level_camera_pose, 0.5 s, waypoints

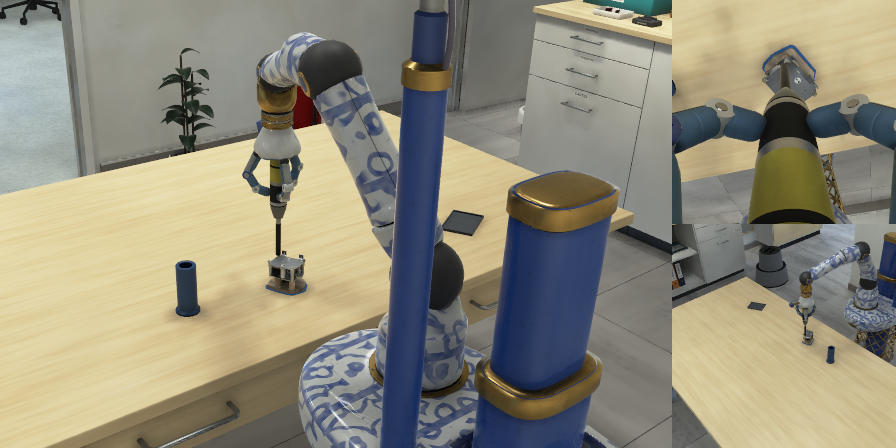R -95 689 1556, 1 100 1, 99 -1 -12, 29, tips 0 -21 132, 22 12 132, -18 10 132. Base. Camera 884, 1 43 90, 100 -3 0
R476672639501600501599499488029t500500500i500500500m500500500 B500500500

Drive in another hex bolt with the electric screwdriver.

R477672640501600501599499488014t500515489i481488486m518488486
